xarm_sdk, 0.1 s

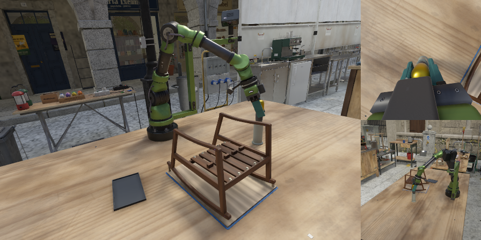R 367 312 147, 28 24 -93, 63 -77 -1, 39. Camera 871 -317 416, -84 41 -35, 47 88 -9
arm.set_servo_cartesian([367.3, 311.8, 146.7, -179.5, -21.9, 39.1])
arm.set_gripper_position(349)

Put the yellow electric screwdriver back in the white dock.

arm.set_servo_cartesian([367.3, 311.9, 143.7, -179.6, -21.9, 39.1])
arm.set_gripper_position(260)
